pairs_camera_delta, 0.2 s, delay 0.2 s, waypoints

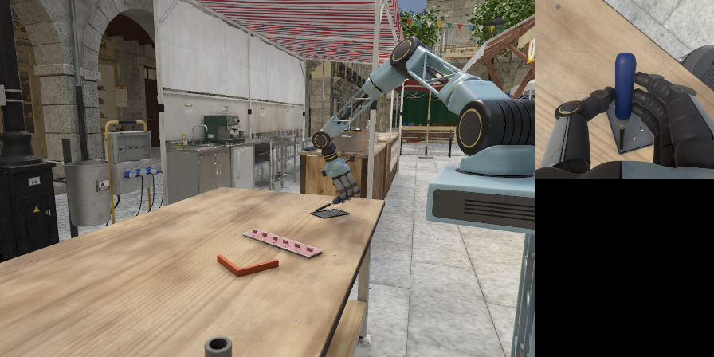R 350 72 1606, 40 89 23, 21 16 -97, 25, tips 0 -26 175, 30 22 178, 0 23 178, -30 23 178. Base. Camera 1177, 0 -99 -16

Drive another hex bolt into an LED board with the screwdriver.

position x=+8 y=-5 z=+1 rotation rx=+0.0 ry=+0.3 rz=-0.1 grip=-15 thumb thumb_x=+0 thumb_y=+25 thumb_z=-10 index index_x=+0 index_y=-14 index_z=-4 middle middle_x=+0 middle_y=-12 middle_z=-4 ring ring_x=+0 ring_y=-14 ring_z=-5 | base forward=+0 left=+0 turn_left=+0.0
